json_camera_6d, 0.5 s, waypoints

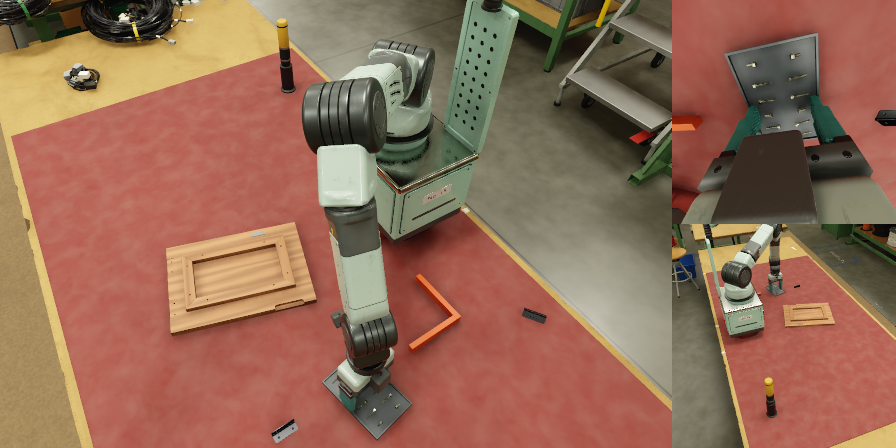R 53 311 940, 1 66 75, -73 52 -44, 72. Camera 1690, -1 -65 -76
{"arm": {"position": [0.053, 0.311, 0.940], "rotation": [0.680, 0.548, -0.486, -0.733, 0.519, -0.440], "gripper": 0.072}}

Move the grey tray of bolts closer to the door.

{"arm": {"position": [0.051, 0.281, 0.910], "rotation": [0.654, 0.564, -0.504, -0.756, 0.497, -0.426], "gripper": 0.080}}
